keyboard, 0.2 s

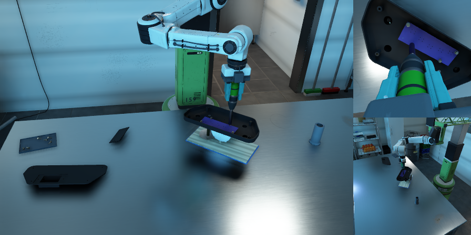R 214 589 1042, 0 100 -1, -99 0 -13, 35. Base. Camera 844, 0 55 84, 100 0 0

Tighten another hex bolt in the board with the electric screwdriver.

> f1 w1 x35
